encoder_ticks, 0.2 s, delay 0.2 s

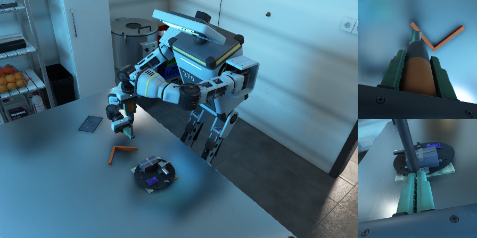R joints 69 27 -68 69 142 -50 82, 531 -12 101, 0 98 -19, 100 0 1, 2. L joints 112 5 -83 72 87 -100 -28, 532 -7 267, 0 4 -100, 100 -7 0, 34. Torso joints 450. Base. Camera 1127 1029 1113, -53 -60 -60, -77 64 5
2834,2361,1270,2838,3661,1478,2979,2,3327,2106,1109,2866,3042,915,1735,34,450,0,0,2048

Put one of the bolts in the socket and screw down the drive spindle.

2833,2361,1271,2839,3661,1478,2979,3,3324,2108,1112,2870,3041,915,1643,0,450,0,0,2048
